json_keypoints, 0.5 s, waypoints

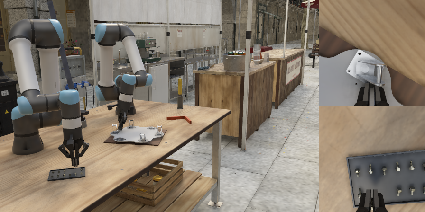R 474 -505 54, 2 -1 -100, -79 -61 -1, 3. L 328 4 52, -14 -17 -97, -76 65 0, 6. Camera 1423 -1412 576, -49 84 -23, 86 50 -2
{"right": {"points": [471.7, -503.7, 173.5, 483.3, -498.1, 53.7, 465.4, -511.8, 53.4]}, "left": {"points": [345.3, 25.2, 169.0, 318.5, 12.8, 52.0, 338.1, -3.9, 52.1]}}

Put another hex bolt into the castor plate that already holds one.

{"right": {"points": [459.5, -483.2, 178.7, 469.2, -435.9, 68.4, 451.3, -444.3, 65.1]}, "left": {"points": [345.3, 25.2, 165.3, 320.7, 10.9, 48.3, 336.0, -2.0, 48.4]}}
